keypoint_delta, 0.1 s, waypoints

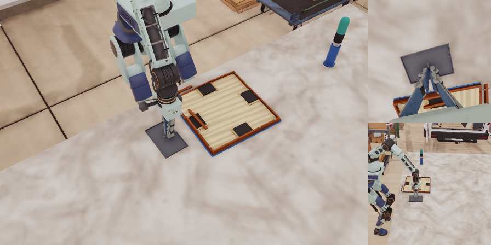R -67 1066 823, 0 100 0, -55 0 84, 6. Base. Camera 1099, -1 78 63, 100 1 0

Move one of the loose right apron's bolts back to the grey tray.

R501508500496501505503501495 B500500500
